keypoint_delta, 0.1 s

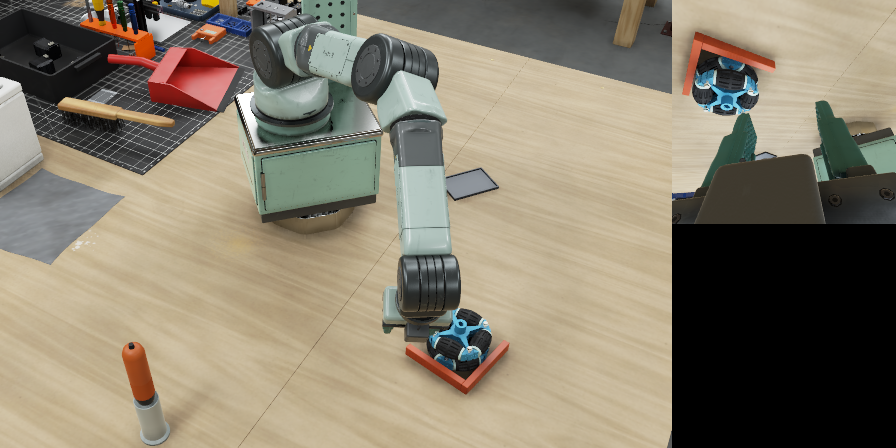R 114 898 781, -2 89 46, -100 -3 3, 56. Camera 1082, 0 66 75, 100 0 0

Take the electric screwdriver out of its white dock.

R451472496500506486501504491
